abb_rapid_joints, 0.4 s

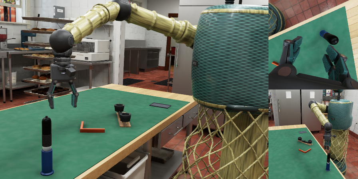R joints 107 -5 57 65 -55 -67 -44, 828 233 259, -2 4 -100, 98 20 -1, 70. Torso joints 732. Base. Camera 775 1249 523, -21 -96 -20, -98 20 5
MoveAbsJ [107.0,-5.1,56.5,64.9,-55.5,-66.9,-43.9], vmax, fine, tool0;
g_MoveTo 69.9;
Set_torso [731.9];
Set_base [0.0,0.0,0.0];

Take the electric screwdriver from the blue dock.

MoveAbsJ [102.5,-13.3,56.9,46.6,-55.2,-73.9,-58.3], vmax, fine, tool0;
